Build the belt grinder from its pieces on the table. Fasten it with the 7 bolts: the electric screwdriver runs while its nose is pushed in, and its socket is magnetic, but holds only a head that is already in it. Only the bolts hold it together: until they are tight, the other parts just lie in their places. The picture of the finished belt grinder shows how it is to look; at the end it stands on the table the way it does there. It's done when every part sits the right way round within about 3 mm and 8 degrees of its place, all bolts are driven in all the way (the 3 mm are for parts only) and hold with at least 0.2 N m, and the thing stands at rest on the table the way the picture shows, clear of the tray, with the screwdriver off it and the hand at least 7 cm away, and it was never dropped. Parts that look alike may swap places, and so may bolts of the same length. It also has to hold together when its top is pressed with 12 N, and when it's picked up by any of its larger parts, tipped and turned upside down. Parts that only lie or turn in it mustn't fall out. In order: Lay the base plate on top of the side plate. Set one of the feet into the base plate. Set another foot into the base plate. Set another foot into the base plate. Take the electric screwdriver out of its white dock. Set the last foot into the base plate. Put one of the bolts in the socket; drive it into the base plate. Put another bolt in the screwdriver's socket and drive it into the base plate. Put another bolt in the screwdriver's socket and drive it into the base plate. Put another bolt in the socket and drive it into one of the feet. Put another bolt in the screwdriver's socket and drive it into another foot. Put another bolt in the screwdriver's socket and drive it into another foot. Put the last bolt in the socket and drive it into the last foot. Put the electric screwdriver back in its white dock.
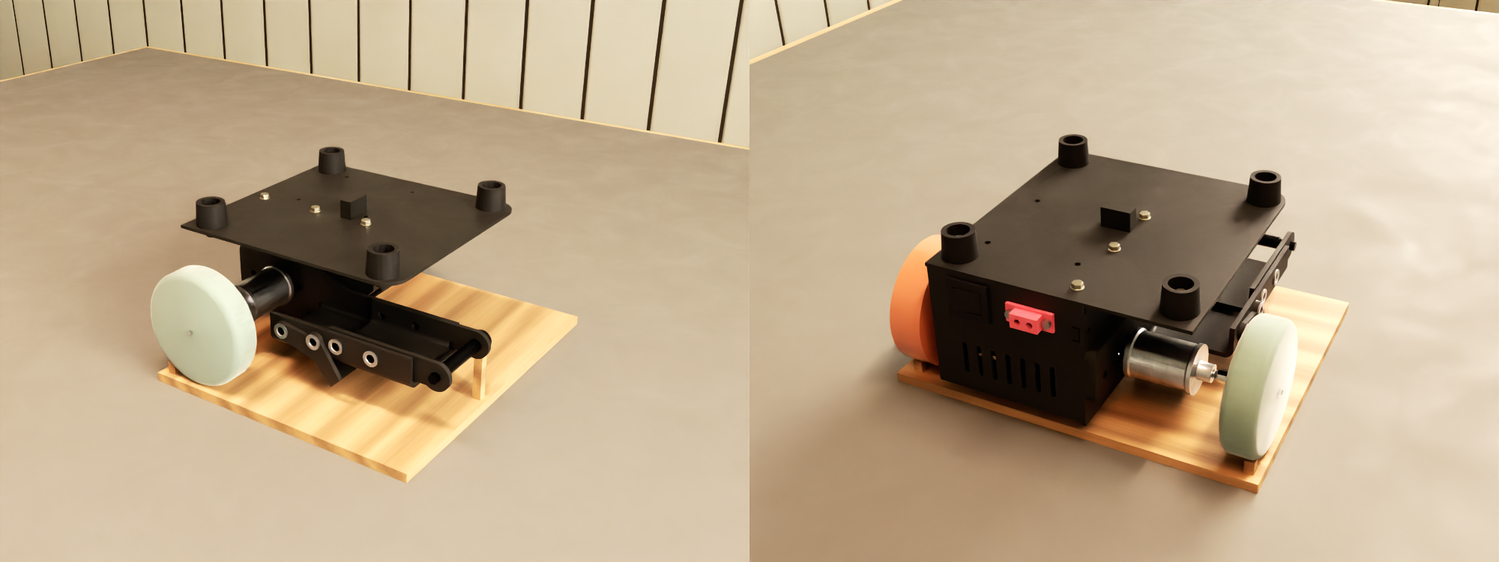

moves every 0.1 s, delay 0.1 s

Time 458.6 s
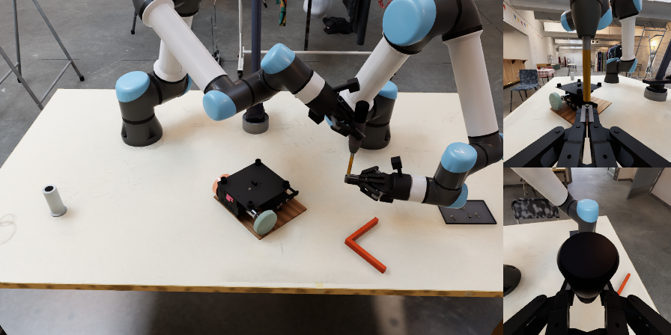C541 R569662474576563484480499402033 L569702474402497519519501598001

R500501501
R500501501
R500501500
R500501500
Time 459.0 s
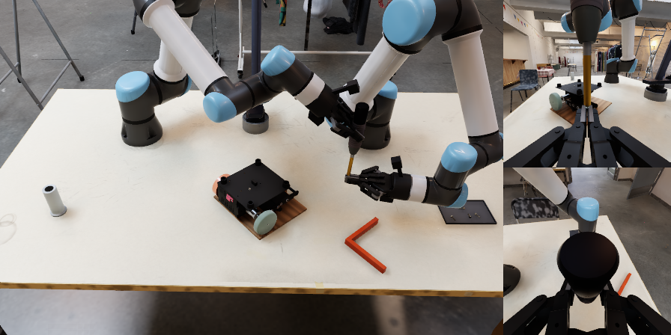C541 R569663474576563484480499402033 L569702474402497519519501598001

hold
R500501500
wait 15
R500501500
R500503500
R500504500
R500504499
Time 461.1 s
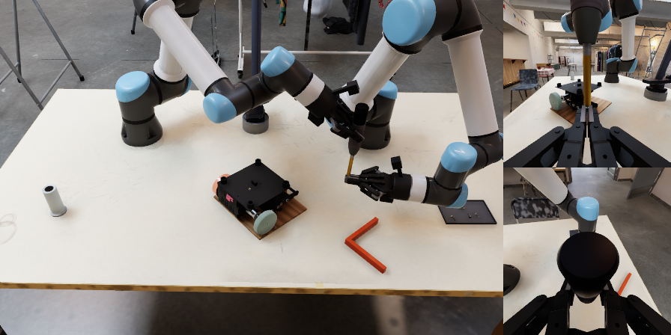C541 R569663474576563484480499402033 L569702474402497519519501598001

R500504499
hold
R500501500
R500498500
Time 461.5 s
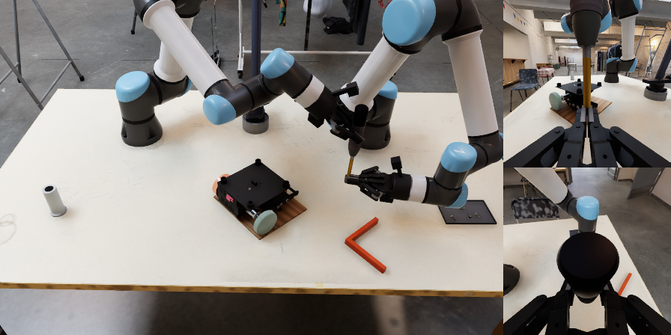C541 R569664474577562484481499402033 L569702474402497519519501598002

R500497500
hold
hold
hold
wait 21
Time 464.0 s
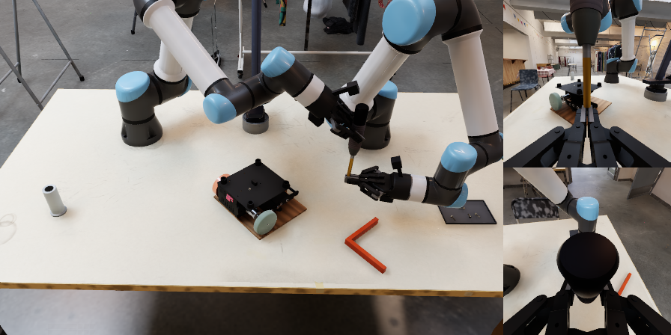C541 R569663474576563484481499402033 L569702474402497519519501598002

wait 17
L500501500500500500514
L500501500500500500503
L500500500
hold
